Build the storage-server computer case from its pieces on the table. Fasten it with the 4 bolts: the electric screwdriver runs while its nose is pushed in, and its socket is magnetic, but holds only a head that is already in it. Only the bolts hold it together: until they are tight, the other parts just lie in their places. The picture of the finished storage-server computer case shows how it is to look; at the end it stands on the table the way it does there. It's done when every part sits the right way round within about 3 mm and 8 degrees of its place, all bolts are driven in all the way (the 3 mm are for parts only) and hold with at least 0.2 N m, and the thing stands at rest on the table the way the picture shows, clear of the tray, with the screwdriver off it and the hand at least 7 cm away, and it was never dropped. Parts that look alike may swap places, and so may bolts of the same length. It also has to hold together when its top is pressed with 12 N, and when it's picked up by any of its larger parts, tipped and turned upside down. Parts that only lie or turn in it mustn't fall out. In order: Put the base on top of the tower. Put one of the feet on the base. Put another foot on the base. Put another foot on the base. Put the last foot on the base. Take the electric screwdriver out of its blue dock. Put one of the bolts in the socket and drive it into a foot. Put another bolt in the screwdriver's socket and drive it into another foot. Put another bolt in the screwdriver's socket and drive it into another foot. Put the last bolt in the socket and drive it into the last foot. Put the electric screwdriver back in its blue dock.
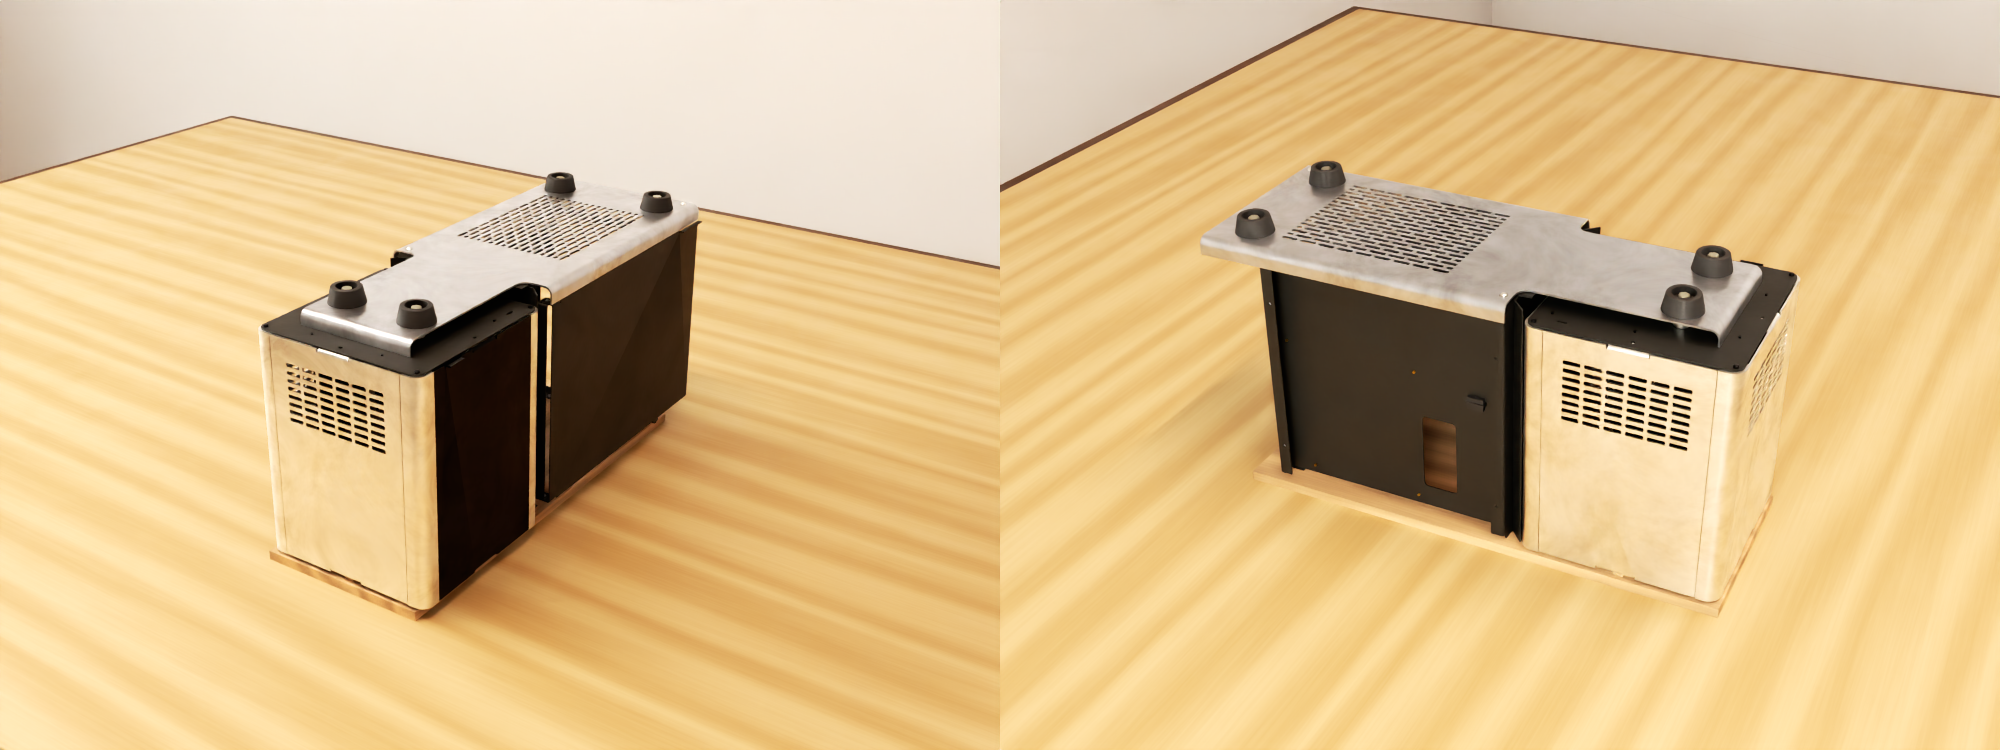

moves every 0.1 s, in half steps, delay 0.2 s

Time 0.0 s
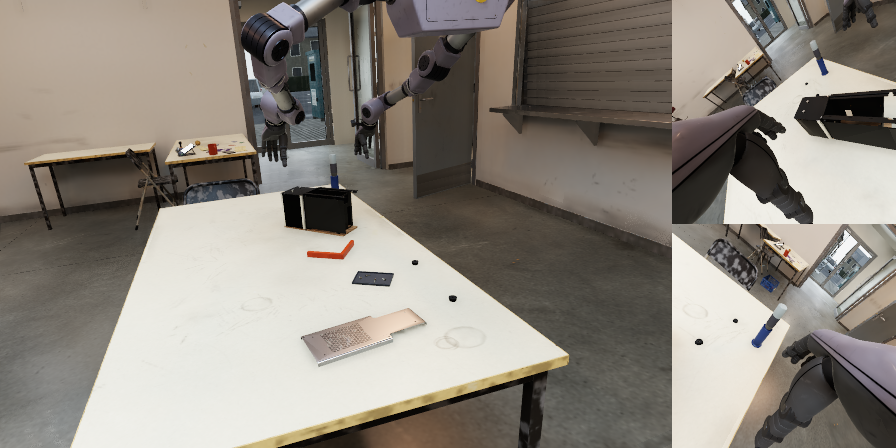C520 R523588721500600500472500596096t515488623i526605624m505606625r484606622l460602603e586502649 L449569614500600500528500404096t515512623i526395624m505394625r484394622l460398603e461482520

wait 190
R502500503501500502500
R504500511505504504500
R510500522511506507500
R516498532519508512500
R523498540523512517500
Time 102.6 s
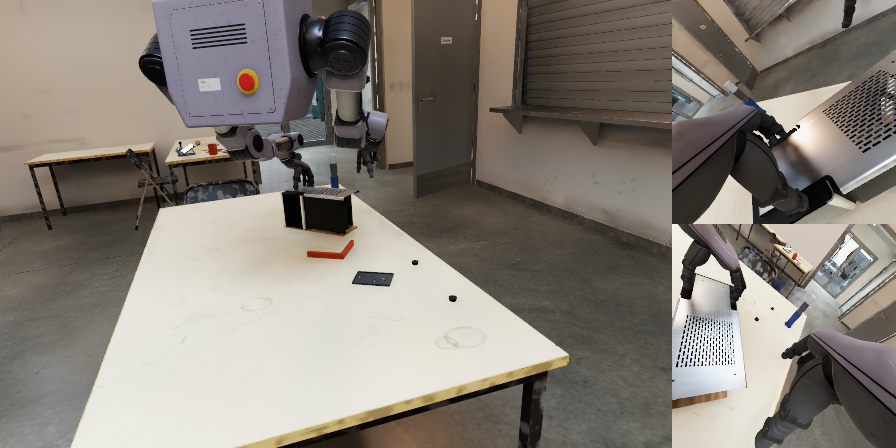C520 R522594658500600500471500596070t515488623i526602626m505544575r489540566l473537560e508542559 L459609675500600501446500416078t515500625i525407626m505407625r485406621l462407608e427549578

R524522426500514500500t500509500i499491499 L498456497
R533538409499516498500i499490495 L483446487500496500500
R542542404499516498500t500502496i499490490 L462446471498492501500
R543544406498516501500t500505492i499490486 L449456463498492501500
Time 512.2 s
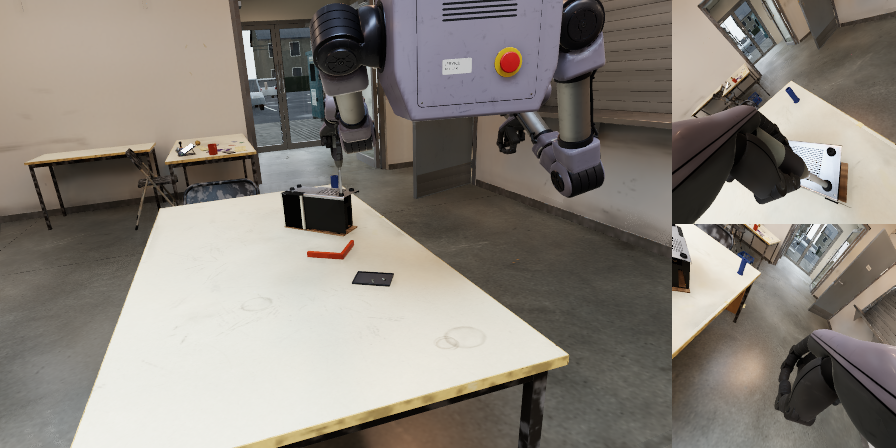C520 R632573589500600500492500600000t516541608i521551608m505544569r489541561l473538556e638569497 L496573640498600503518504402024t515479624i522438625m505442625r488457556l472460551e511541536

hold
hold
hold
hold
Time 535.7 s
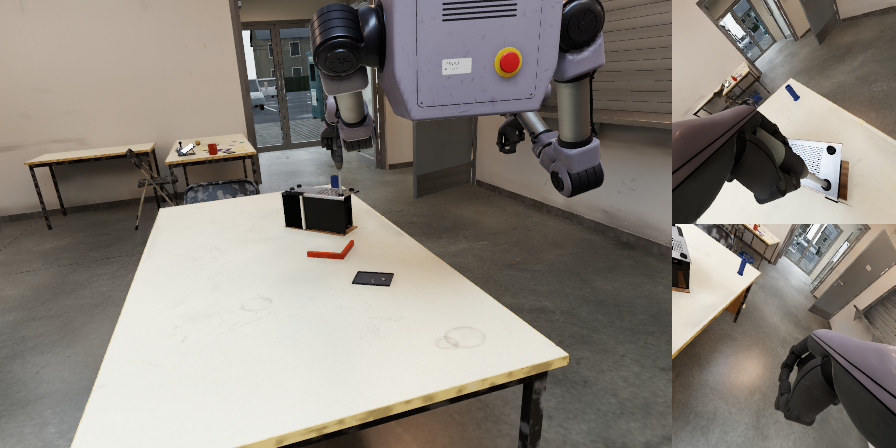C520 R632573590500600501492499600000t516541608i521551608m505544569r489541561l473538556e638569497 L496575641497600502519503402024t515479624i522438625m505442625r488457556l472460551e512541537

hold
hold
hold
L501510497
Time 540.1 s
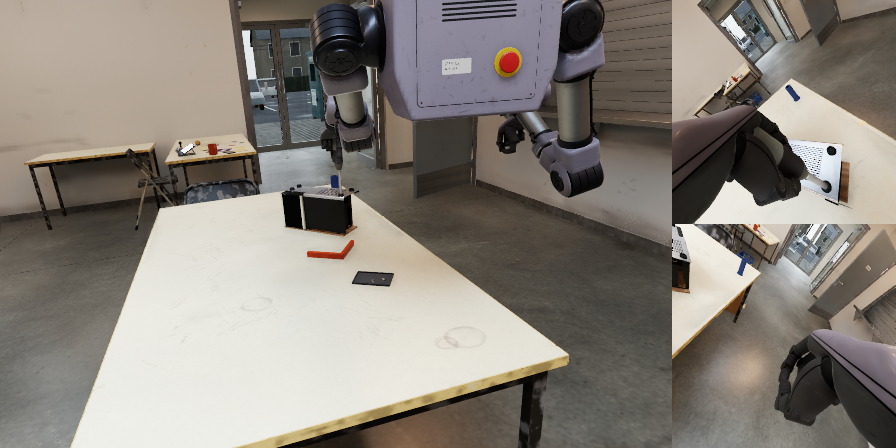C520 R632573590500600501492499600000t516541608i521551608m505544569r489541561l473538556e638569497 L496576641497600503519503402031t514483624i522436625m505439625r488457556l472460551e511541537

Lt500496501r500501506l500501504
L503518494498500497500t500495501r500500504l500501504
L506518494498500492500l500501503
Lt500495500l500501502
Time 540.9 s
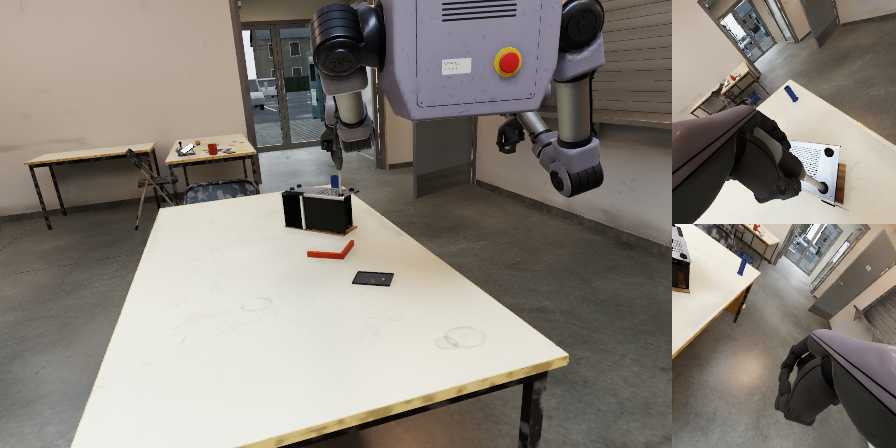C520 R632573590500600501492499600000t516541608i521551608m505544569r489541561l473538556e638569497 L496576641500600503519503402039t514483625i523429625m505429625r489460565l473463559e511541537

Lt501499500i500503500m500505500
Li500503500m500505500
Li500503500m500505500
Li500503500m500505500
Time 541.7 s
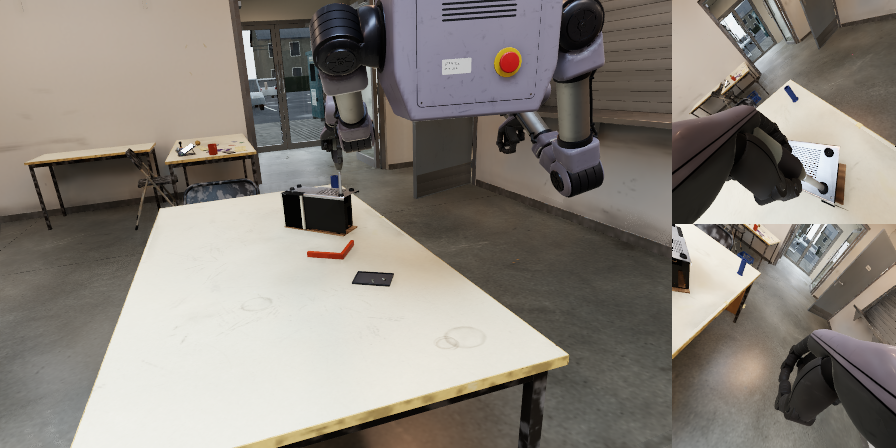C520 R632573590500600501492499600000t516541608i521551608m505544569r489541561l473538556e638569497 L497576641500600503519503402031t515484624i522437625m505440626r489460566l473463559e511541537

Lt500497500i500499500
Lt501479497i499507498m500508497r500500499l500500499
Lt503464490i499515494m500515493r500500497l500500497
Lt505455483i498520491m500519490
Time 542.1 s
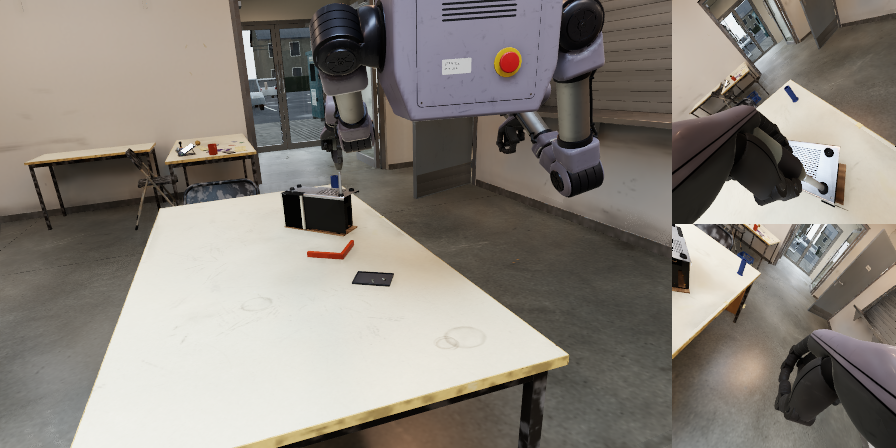C520 R632573590500600501492499600000t516541608i521551608m505544569r489541561l473538556e638569497 L497576641500600503519503402031t515484624i522438625m505438625r489460566l473463559e511541537

Lr500500497l500500497
Lr500500497l500500498
Ll500500498
Lr500500497l500500498
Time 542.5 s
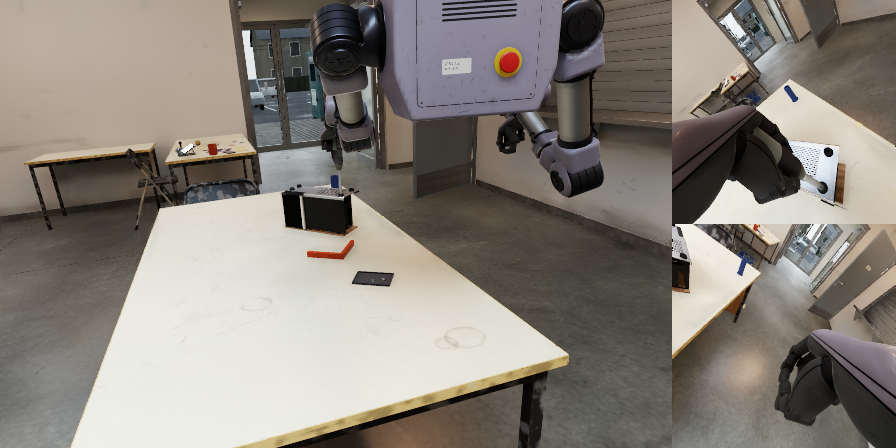C520 R632573590500600501492499600000t516541608i521551608m505544569r489541561l473538556e638569497 L497576641501600503519503402025t514480624i522440625m505441624r489460563l473463556e511541537

Ll500499498
Lr500499497l500499498
Ll500499498
Lr500499498
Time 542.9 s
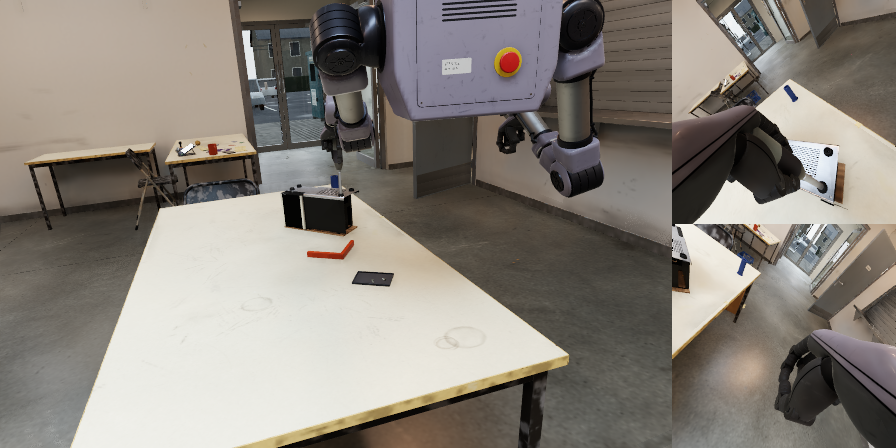C520 R632573590500600501492499600000t516541608i521551608m505544569r489541561l473538556e638569497 L497576641501600503519502402025t514480624i522439625m505440624r489460559l473462554e511541537

Lr500499498l500499499
hold
Lr500499499l500499499
Ll500499499
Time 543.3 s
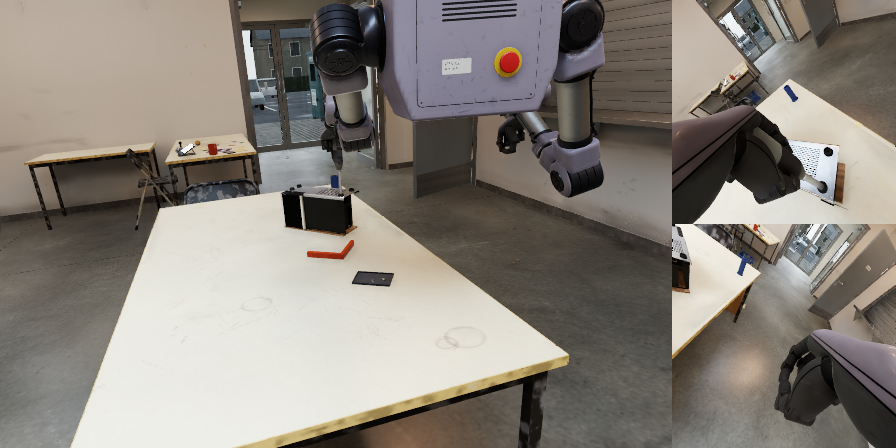C520 R632573590500600501492499600000t516541608i521551608m505544569r489541561l473538556e638569497 L497576641501600503519502402025t514480624i522439625m505440624r488458557l473461552e511541537

hold
hold
Lt506457483
hold
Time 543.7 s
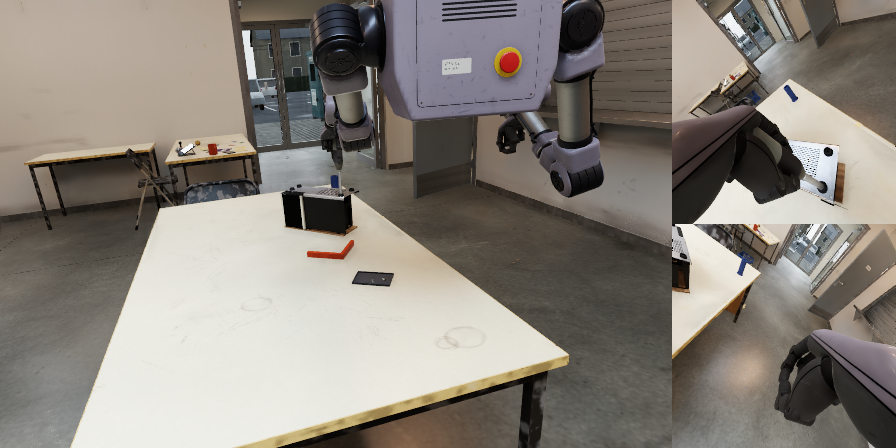C520 R632573590500600501492499600000t516541608i521551608m505544569r489541561l473538556e638569497 L497576641501600503519502402025t514480624i522439625m505440624r488457556l472460551e511541537

hold
hold
hold
hold
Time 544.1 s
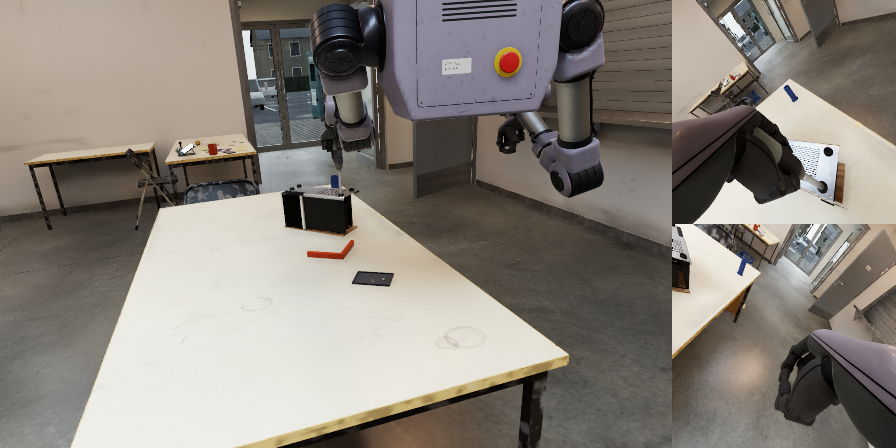C520 R632573590500600501492499600000t516541608i521551608m505544569r489541561l473538556e638569497 L497576641501600503519502402025t514480624i522439625m505440624r488457556l472460551e511541537

hold
hold
hold
Lm500518491
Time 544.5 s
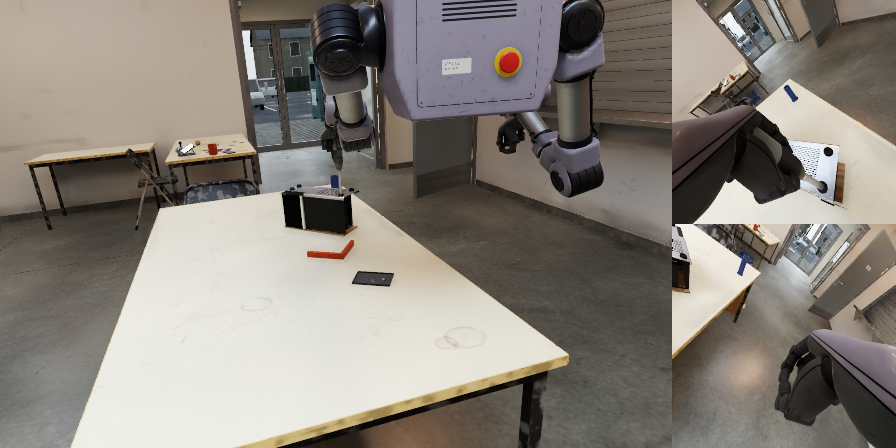C520 R632573590500600501492499600000t516541608i521551608m505544569r489541561l473538556e638569497 L497576641501600503519502402025t514480624i522439625m505440624r488457556l472460551e511541537

hold
hold
Lt507457483
hold
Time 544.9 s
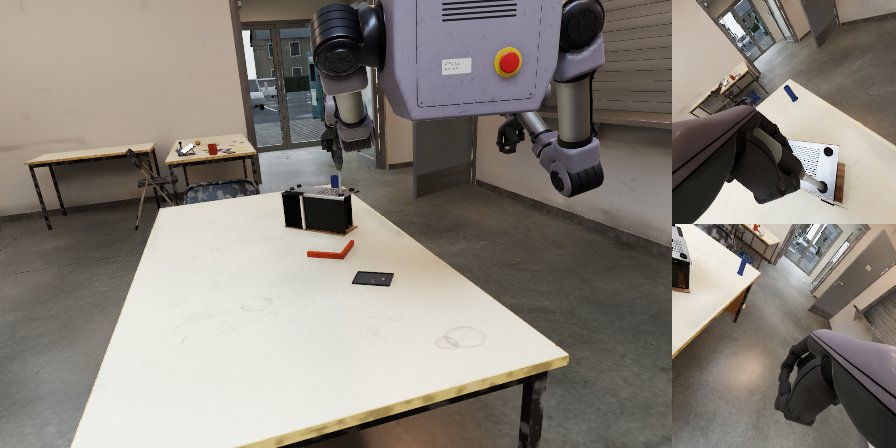C520 R632573590500600501492499600000t516541608i521551608m505544569r489541561l473538556e638569497 L497576641501600503519502402025t514480624i522439625m505440624r488457556l472460551e511541537

hold
hold
hold
hold
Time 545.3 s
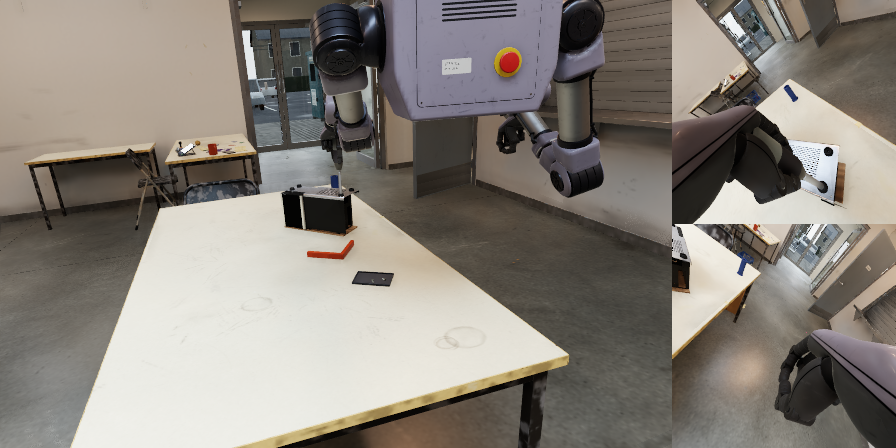C520 R632573590500600501492499600000t516541608i521551608m505544569r489541561l473538556e638569497 L497576641500600502519502402025t515480624i522439625m505441624r488457556l472460551e511541537

hold
hold
Lt506457483
hold
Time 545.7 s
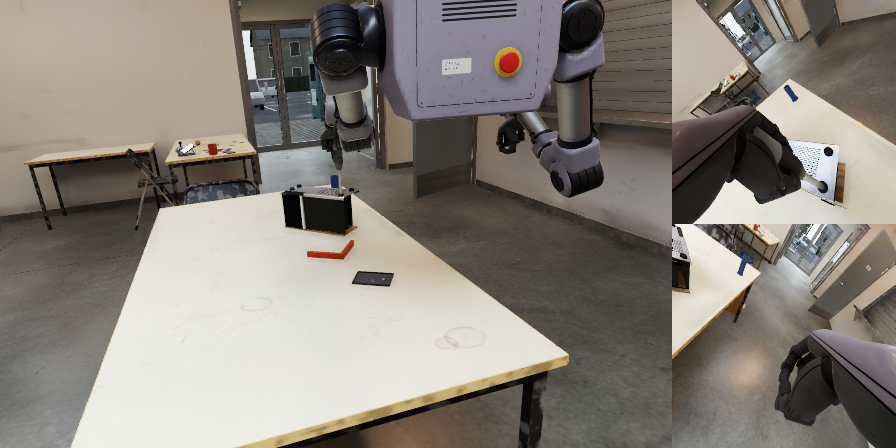C520 R632573590500600501492499600000t516541608i521551608m505544569r489541561l473538556e638569497 L497576641500600502519502402025t515480624i522439625m505441624r488457556l472460551e511541537

hold
hold
hold
R501502497500502500500r500500501 L503514494
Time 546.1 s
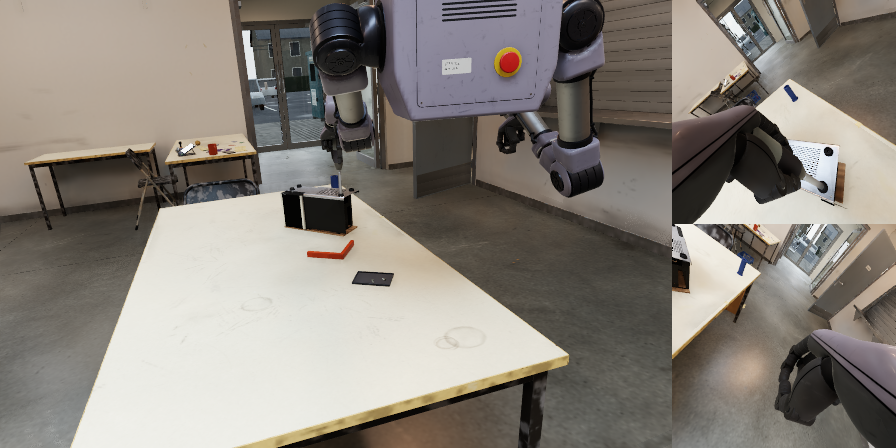C520 R632573590500600501492499600000t516541608i521551608m505544569r489541561l473538556e638569497 L497576641500600502519502402025t515480624i522439625m505441625r488457556l472460551e511541537

R500502493500508500500t499498500i500503501m500499502r500500502l500500501 L503508494
R500508488500516500500t499495500i500506501m500499504r500499504l500499503 L501500495
R501520486500528500500t500494501i501507501m500500505r500499504l500499504 L501488495
R500530484500534500500t500495501 L502476496
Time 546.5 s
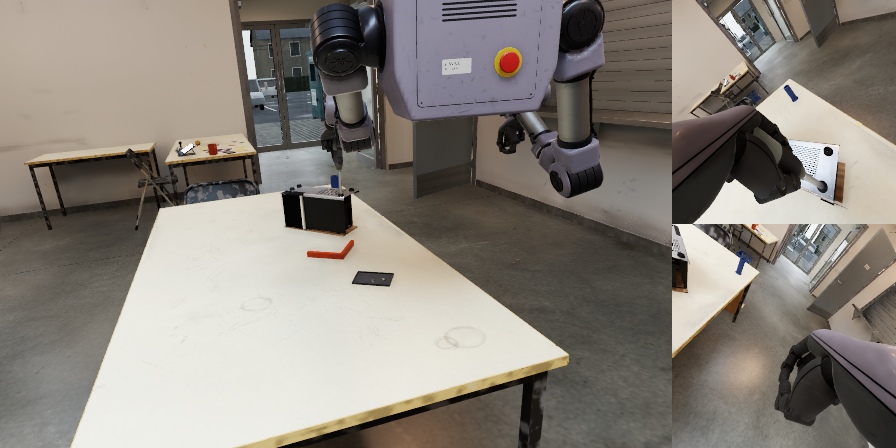C520 R632573589500600501495499600000t516541608i521551608m505544569r489541562l473538556e637569497 L497576641500600502519502402025t515480624i522439625m505440625r488457556l472460551e511541537

R501534481500538500500l500500501 L502464496t505459483m500519490
R501534481499538498500 L501454495i498521491
R499534482499538498500 L493466483497502499500
R498538480499538498500 L485476470
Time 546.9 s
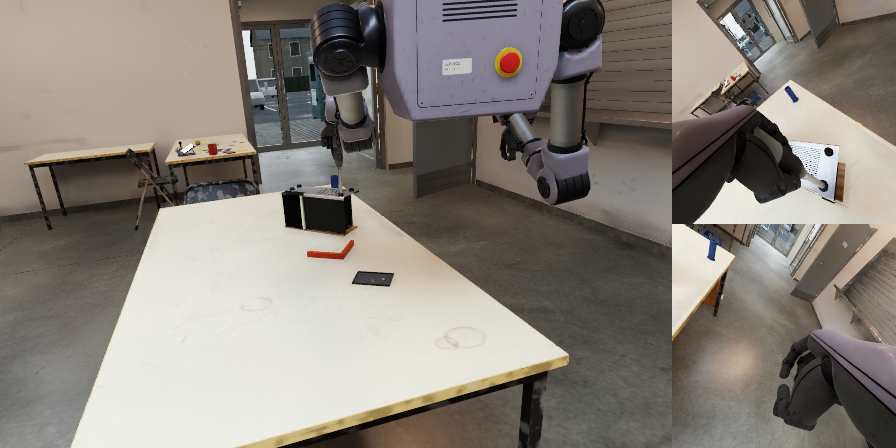C520 R632578586500600501518499598001t516535608i522558609m505544574r489540566l473537560e627572493 L497572640500600503519503402025t516479624i522438625m505440625r488457556l472460551e512541537

R497538483500538500500 L480484461498502501500
R496536486500536500500 L482488460500502500500
R497534488499536498500 L483492459500504500500
R499534487499538498500 L481494455
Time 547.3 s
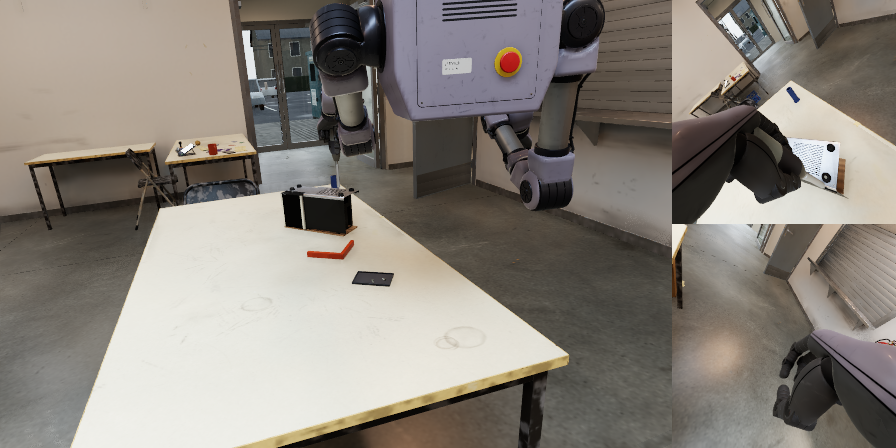C520 R632585582500600500541500591002t516534609i522558609m505544574r489540566l473537560e615574488 L495567635500600502518502402025t516479624i522438625m505440625r488457556l472460551e511544534

R499534487502538499500 L481494455
R499534487502538499500 L481490458497502499500
R496534486500538500500 L479488459
R496534486499536498500 L479488459498502501500
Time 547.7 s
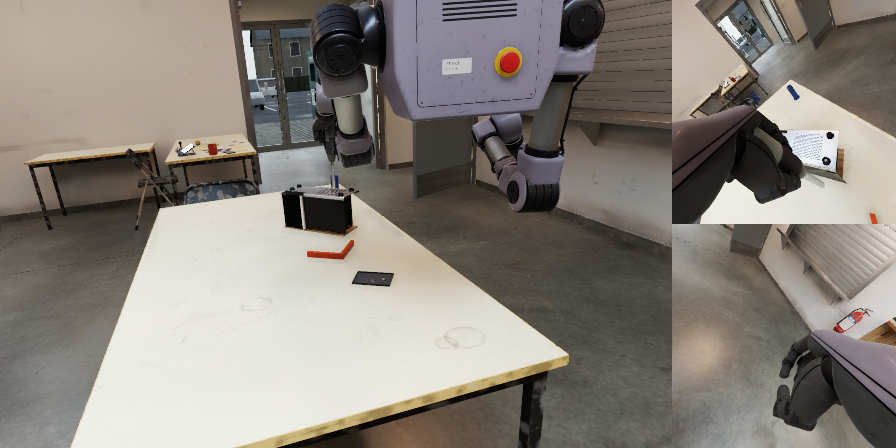C520 R632593579500600501567500575002t516534609i522558609m505544574r489540566l473537560e607574485 L491565625500600502516502401025t516479624i522438625m505440625r488457556l472460551e509550528

R498534485499536498500 L481490458
R500536484500538500500 L480492456500502500500
R499536487500538500500 L480494456499502498500
R502536487500538500500 L480494456497504499500
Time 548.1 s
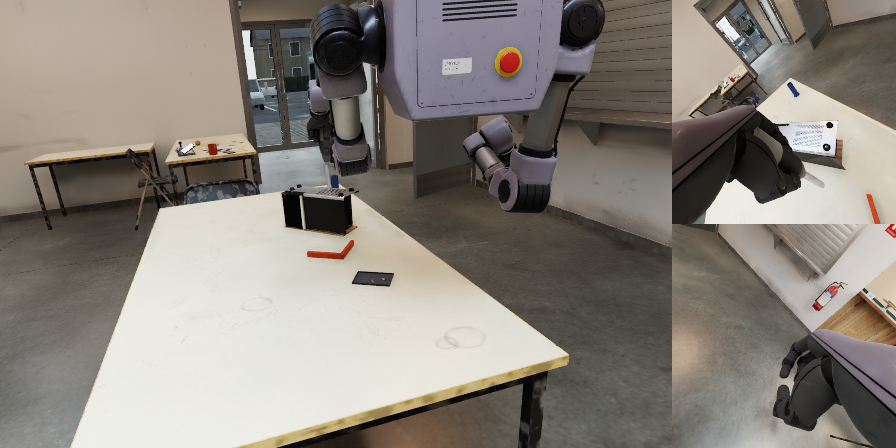C520 R631600576501600500584499554002t516534609i522558609m505544574r489540566l473537560e601574484 L486563616500600501515501401025t516479624i522438625m505440625r488457556l472460551e506555524

R502534487500536500500 L481496458
R502534483500538500500 L481496458
R501534481499538498500 L479498459500502500500t504459483
R499534482499538498500 L478496462
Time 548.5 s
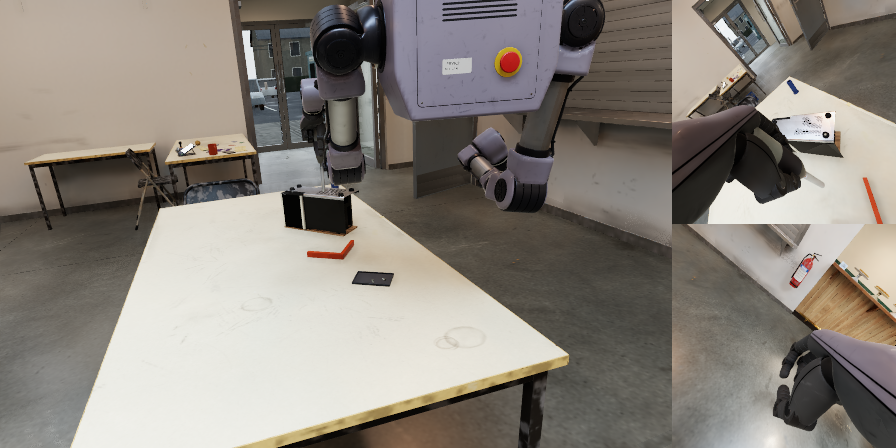C520 R631608573500600501596500528002t516534609i522558609m505544574r489540566l473537560e600573485 L482562607500600501513501401025t516479624i522438625m505440625r488457556l472460551e502559518

R498534485500536500500 L478496462498502501500
R499536487498536501500 L482496460497502499500
R500536488498538501500 L481496455
R500534488500538500500 L482494457500502500500
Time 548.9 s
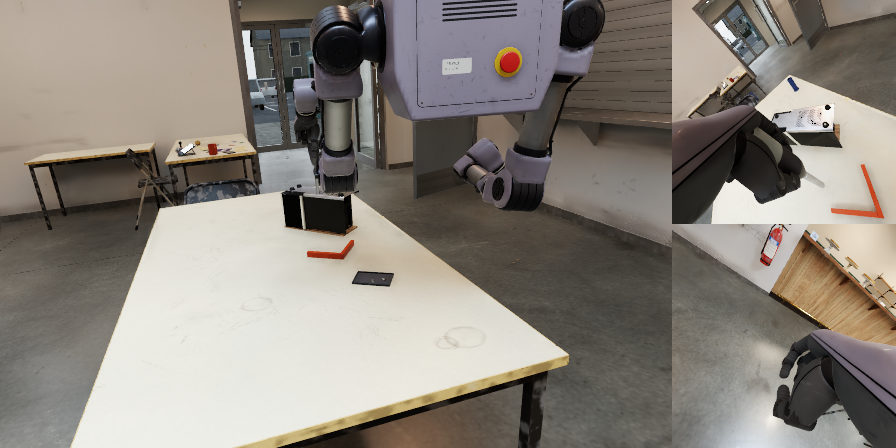C520 R631615569501600501600499501002t516534609i522558609m505544574r489540566l473537560e599573487 L477562598500600501511501401025t515479624i522438625m505440625r488457556l472460551e496563512

R499534487500536500500 L483494459500504500500
R498532485500536500500 L483494459
R496530486500536500500 L482492460497502499500
R496532486500538500500 L479490459
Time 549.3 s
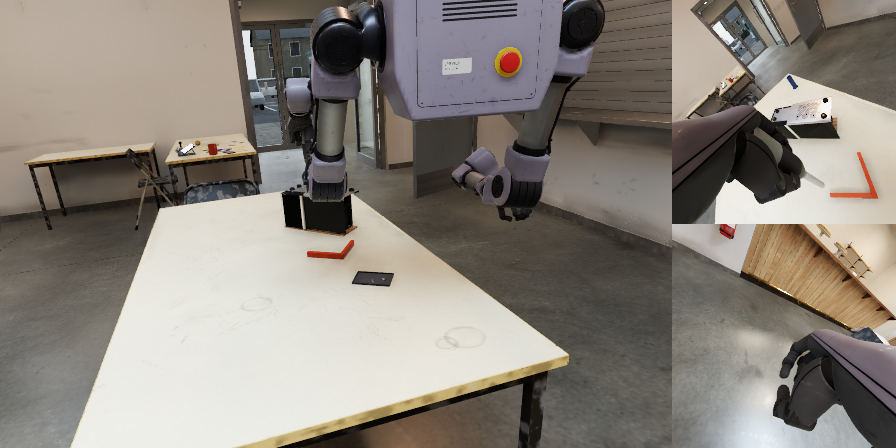C520 R631623566500600500596500473002t516534609i522558609m505544574r489540566l473537560e600573491 L474561589500600501510501400025t515479624i522438625m505440625r488457556l472460551e489565505

R498532485498538501500 L482492460498502501500m500520489
R499528487498534501500 L484494463500502500500
R501522490500524500500 L490496474
R501514495500516500500 L493496483
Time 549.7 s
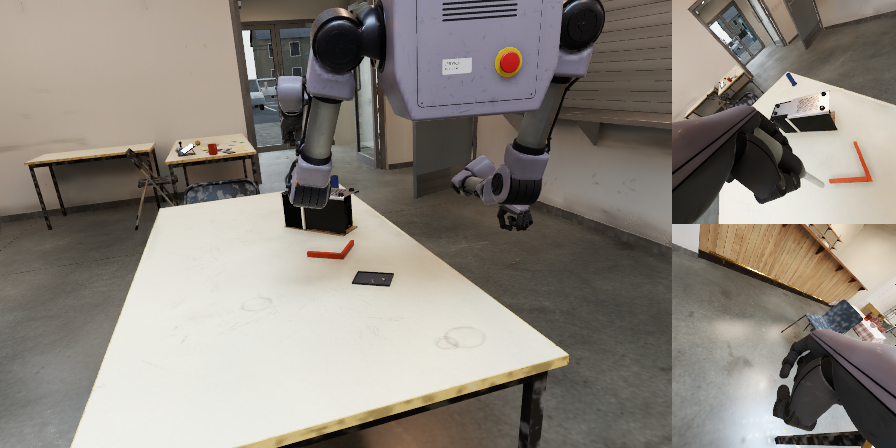C520 R631630563500600500585500448002t516534609i522558609m505544574r489540566l473537560e602572495 L469560580500600500508500400025t515479624i522438625m505440625r488457556l472460551e479566498

R501508497 L498498492
hold
hold
hold
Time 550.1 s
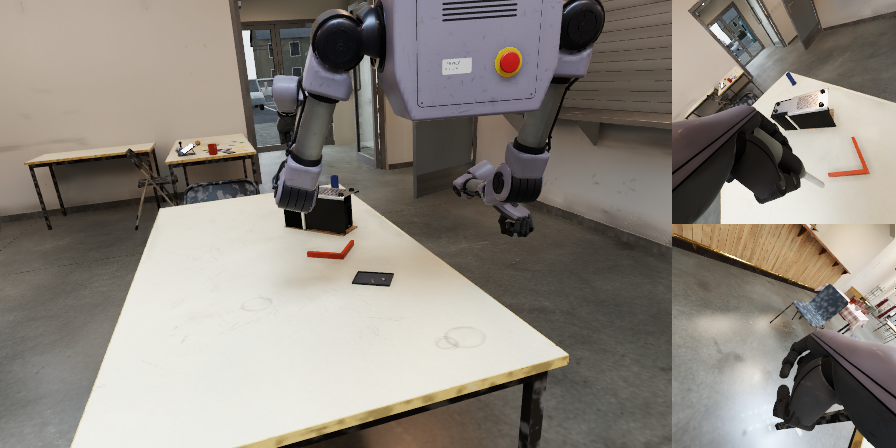C520 R631633561500600500578500437002t516534609i522558609m505544574r489540566l473537560e603572497 L468560576500600500508500400025t515479624i522438625m505440625r488457556l472460551e472566492

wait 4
B499504501
B497512504
B494522507
B491531509
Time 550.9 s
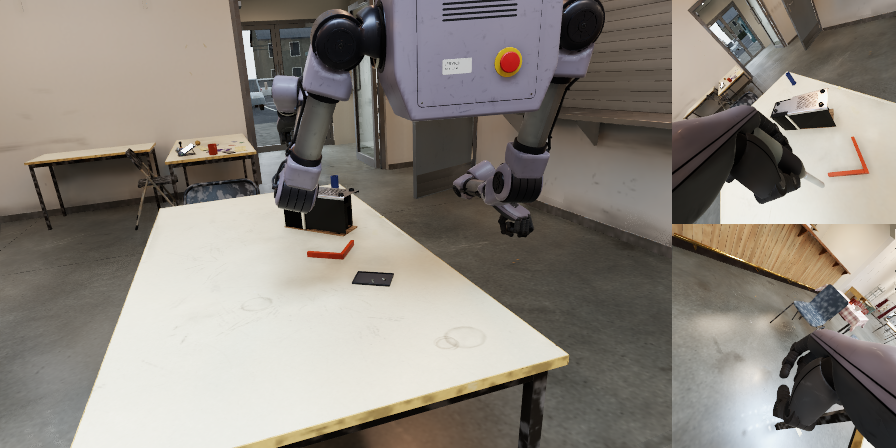C520 R631633561500600500578500437002t516534609i522558609m505544574r489540566l473537560e603572497 L468560576500600500508500400025t515479624i522438625m505440625r488457556l472460551e472566492

B488540512
B486547514
B484554516
B483560518
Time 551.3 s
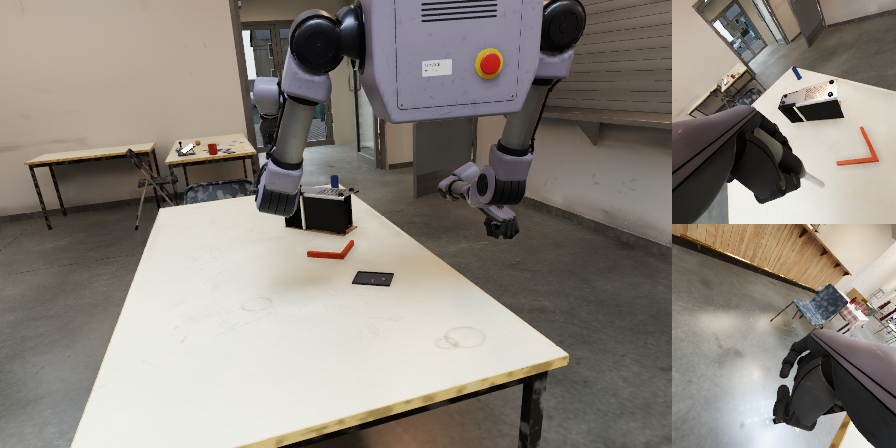C520 R616633558500600500580500439002t516534609i522558609m505544574r489540566l473537560e590572494 L453560569500600500510500401025t515479624i522438625m505440625r488457556l472460551e460566486

B482563519
B481566520
Lt504459484 B480567520
B480568521
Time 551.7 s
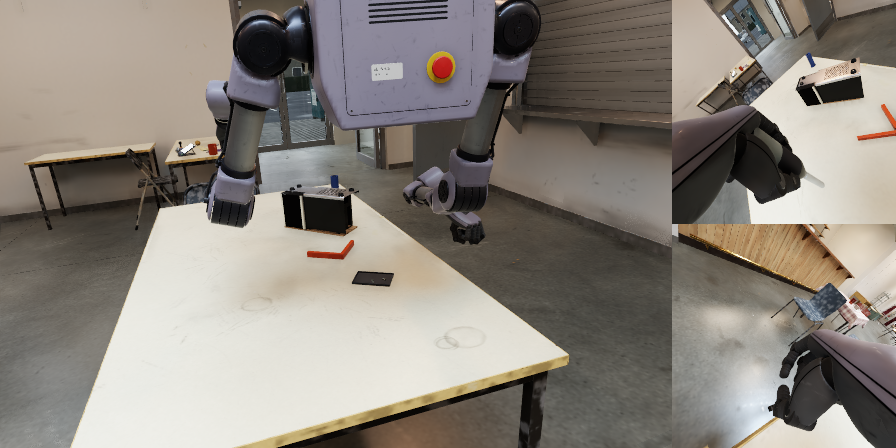C520 R587633552500600500583500444002t516534609i522558609m505544574r489540566l473537560e564572486 L424560554500600500516500401025t515479624i522438625m505440625r488457556l472460551e434566471

B480566520
Li498520492 B481564520
B483560518
L500498500 B484554517
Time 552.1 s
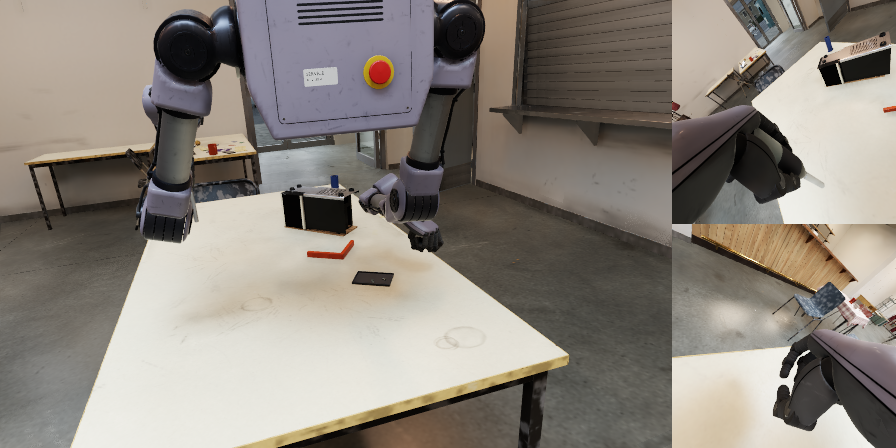C520 R554633543500600500586500449002t516534609i522558609m505544574r489540566l473537560e535572476 L391560535500600500521500402025t515479624i522438625m505440625r488457556l472460551e407566453

B486548515
B488541512
B491533510
B493524507
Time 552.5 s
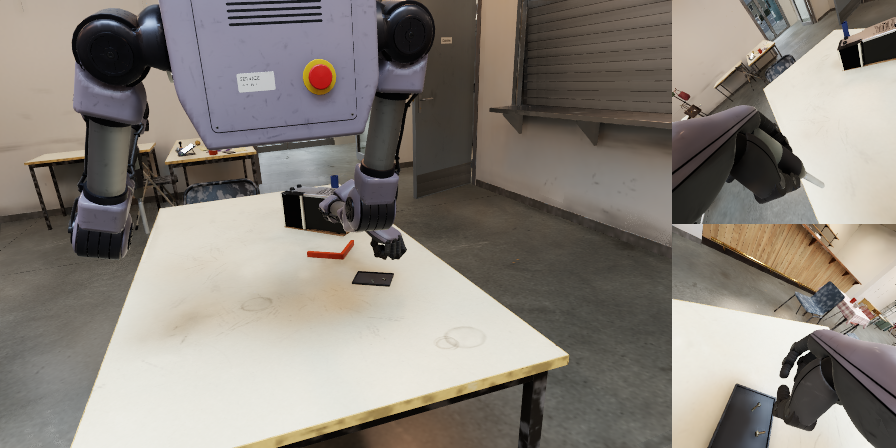C520 R527633533500600500588500453002t516534609i522558609m505544574r489540566l473537560e512572466 L364560517500600500526500404025t515479624i522438625m505440625r488457556l472460551e384566436

B496515505
hold
hold
hold
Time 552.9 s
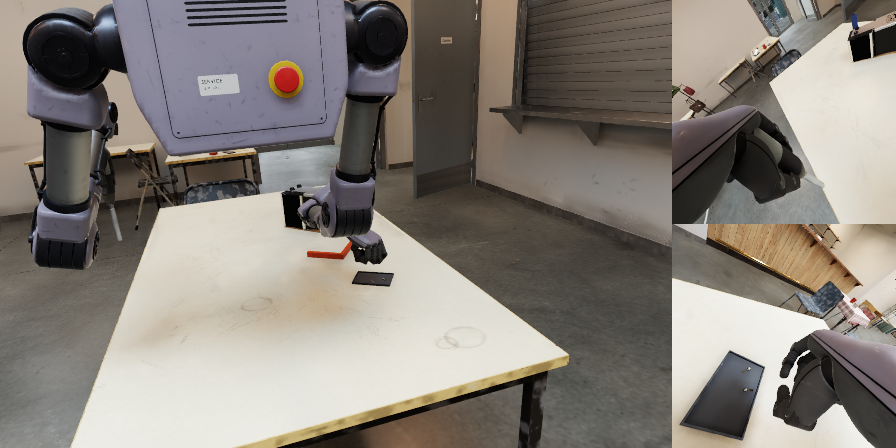C520 R515633529500600500589500455002t516534609i522558609m505544574r489540566l473537560e501572461 L353560509500600500528500404025t515479624i522438625m505440625r488457556l472460551e374566428

hold
hold
hold
hold
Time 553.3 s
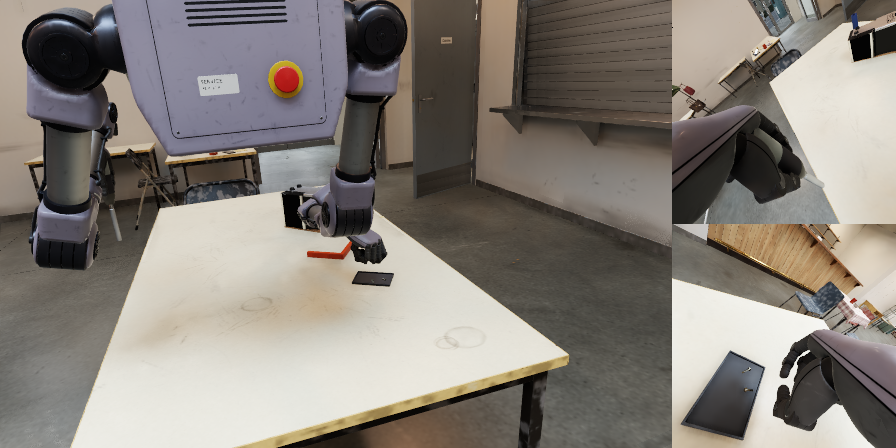C520 R515633529500600500589500455002t516534609i522558609m505544574r489540566l473537560e501572461 L352560509500600500529500404025t515479624i522438625m505440625r488457556l472460551e374566428

hold
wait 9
R500504500
R502520499
R503538501
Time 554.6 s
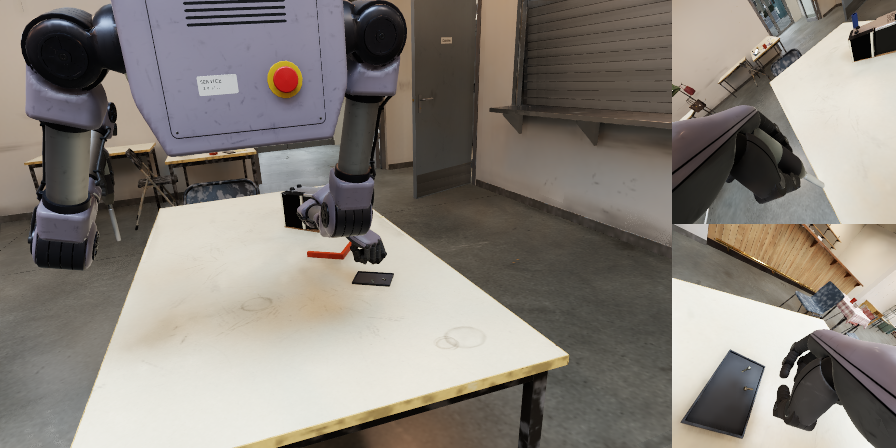C520 R514633529500600500589500455002t516534609i522558609m505544574r489540566l473537560e501572461 L352560509500600500529500404025t515479624i522438625m505440625r488457556l472460551e374566428

R501550502
R499548503
R499530503
hold
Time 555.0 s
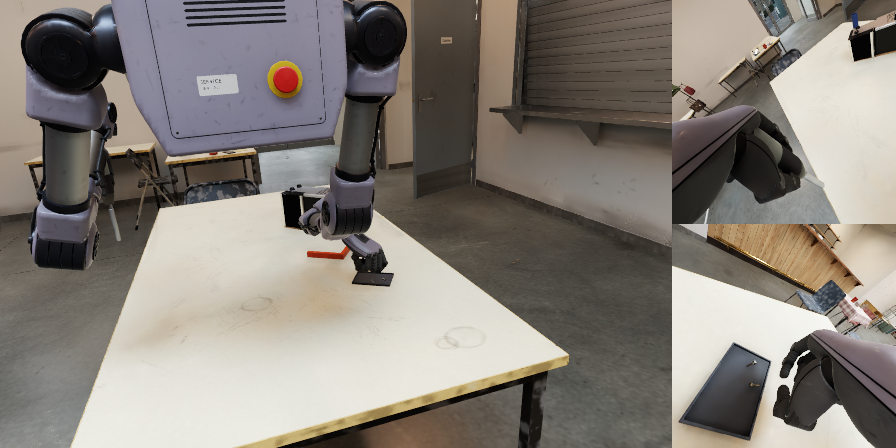C520 R515642529500600499589499455002t516534609i522558609m505544574r489540566l473537560e501571462 L352560509500600500529500404025t515479624i522438625m505440625r488457556l472460551e374566428

R500500500500502500500
hold
hold
hold
